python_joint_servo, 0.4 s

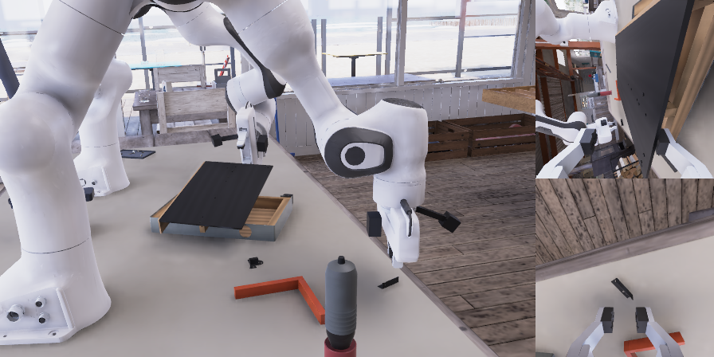R joints 0 33 -7 117 7 31 4, 650 -434 62, 0 0 -100, -27 -96 0, 24. L joints 56 32 -43 129 84 94 -65, 454 75 137, -41 -84 -35, 12 33 -94, 61. Camera 260 -1189 486, 19 93 -31, 98 -21 -4
right.servo_j([-0.002, 0.568, -0.120, 2.038, 0.118, 0.542, 0.066])
right.gripper.move(0.024)
left.servo_j([0.986, 0.552, -0.753, 2.256, 1.460, 1.633, -1.128])
left.gripper.move(0.061)

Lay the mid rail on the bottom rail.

left.servo_j([0.952, 0.610, -0.723, 2.233, 1.479, 1.645, -1.163])
left.gripper.move(0.074)
